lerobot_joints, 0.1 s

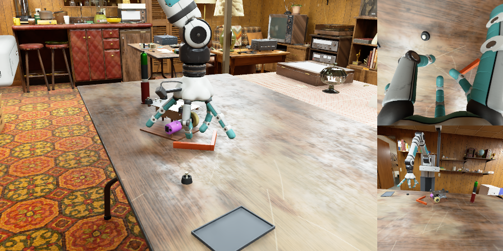R joints 12 44 103 0 33 -59, 574 -106 121, -1 1 -100, 69 73 0, 44, tips 0 -30 147, 112 -36 130, 18 24 147, -18 24 146, -113 -36 129. Torso joints 755. Base. Camera 230 -858 437, 38 86 -35, 92 -40 0
{"j1.pos": 11.8, "j2.pos": 43.7, "j3.pos": 103.2, "j4.pos": 0.3, "j5.pos": 33.5, "j6.pos": -58.9, "grip.pos": 28, "thumb_x.pos": 0.0, "thumb_y.pos": -30.1, "thumb_z.pos": 146.6, "index_x.pos": 112.2, "index_y.pos": -36.1, "index_z.pos": 129.6, "middle_x.pos": 17.8, "middle_y.pos": 24.0, "middle_z.pos": 146.6, "ring_x.pos": -17.9, "ring_y.pos": 23.9, "ring_z.pos": 146.5, "little_x.pos": -113.2, "little_y.pos": -36.5, "little_z.pos": 128.8, "t1.pos": 755.0, "forward.pos": 0.0, "left.pos": 0.0, "turn_left.pos": 0.0}

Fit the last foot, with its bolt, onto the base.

{"j1.pos": 15.2, "j2.pos": 48.6, "j3.pos": 101.4, "j4.pos": 0.3, "j5.pos": 29.9, "j6.pos": -58.0, "grip.pos": 28, "thumb_x.pos": 0.0, "thumb_y.pos": -30.2, "thumb_z.pos": 146.6, "index_x.pos": 111.7, "index_y.pos": -36.0, "index_z.pos": 130.0, "middle_x.pos": 17.6, "middle_y.pos": 23.8, "middle_z.pos": 146.5, "ring_x.pos": -18.0, "ring_y.pos": 23.9, "ring_z.pos": 146.4, "little_x.pos": -113.0, "little_y.pos": -36.4, "little_z.pos": 129.0, "t1.pos": 755.1, "forward.pos": 0.0, "left.pos": 0.0, "turn_left.pos": 0.0}
